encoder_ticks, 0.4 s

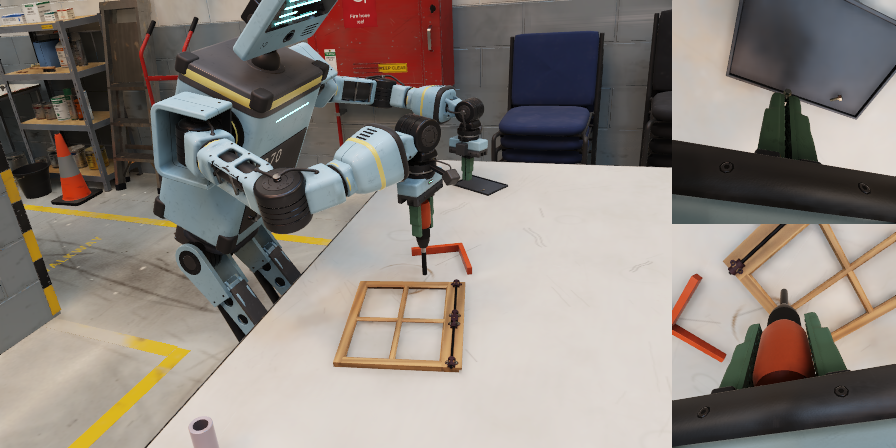R joints 103 33 -72 93 -99 101 70, 535 -166 185, -1 1 -100, -21 -98 0, 38. L joints 70 68 -53 86 -100 83 82, 473 489 43, -4 -8 -100, 93 -36 0, 2. Torso joints 418. Base. Camera 908 -1286 755, -42 81 -42, 91 41 -11
3224,2420,1224,3110,918,3203,2847,38,2845,2816,1444,3023,907,2998,2985,2,418,0,0,2048

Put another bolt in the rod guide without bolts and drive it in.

3257,2308,1216,2978,905,3204,2821,0,2898,2750,1415,3111,851,3069,2812,3,418,0,0,2048
